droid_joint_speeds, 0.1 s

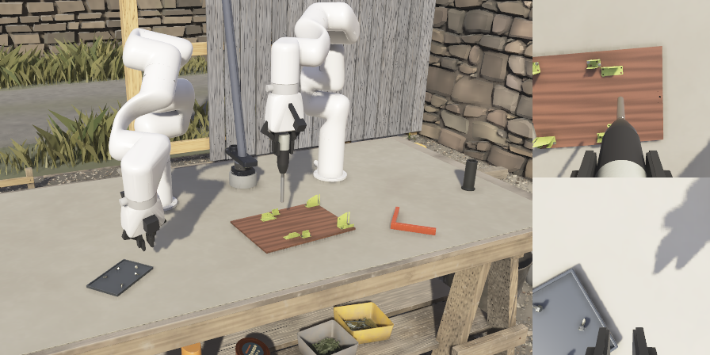R joints 18 23 -38 117 12 68 140, 449 -464 83, -37 10 -92, -16 97 17, 16. L joints 57 11 -12 95 3 74 45, 428 -60 280, 0 -1 -100, 0 -100 1, 34. Camera 1772 -747 765, -84 40 -36, 43 91 1

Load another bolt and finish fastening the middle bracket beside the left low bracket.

[0.03, 0.26, -0.14, -0.02, 0.07, -0.13, 0.68, 0.82, 0.00, 0.00, 0.00, 0.00, 0.00, 0.00, 0.00, 0.78]
